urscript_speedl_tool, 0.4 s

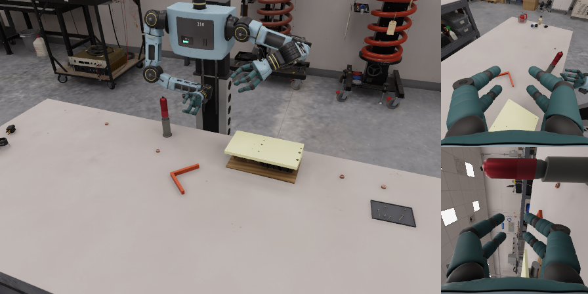R -162 786 1413, -37 -9 -92, -7 100 -7, 30, tips 18 -23 131, 19 23 131, -19 23 131, -19 -23 131. L 64 538 1157, -87 47 -15, -17 0 99, 44, tips 18 30 131, 19 -30 131, -19 -30 131, -19 30 131. Base. Camera 929, 0 59 81, 100 0 0

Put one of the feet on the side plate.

speedl(in_tool([0.083, -0.023, -0.003, -0.11, 0.06, -0.25]), a=5) # right
rq_move(187) # right
set_thumb([0.000, 0.000, 0.000]) # right
set_index([0.000, 0.000, 0.000]) # right
set_middle([0.000, 0.000, 0.000]) # right
set_ring([0.000, 0.000, 0.000]) # right
speedl(in_tool([0.000, 0.000, 0.000, 0.00, 0.00, 0.00]), a=5) # left
rq_move(155) # left
set_thumb([0.000, 0.000, 0.000]) # left
set_index([0.000, 0.000, 0.000]) # left
set_middle([0.000, 0.000, 0.000]) # left
set_ring([0.000, 0.000, 0.000]) # left
set_base([0.000, 0.000, 0.000])
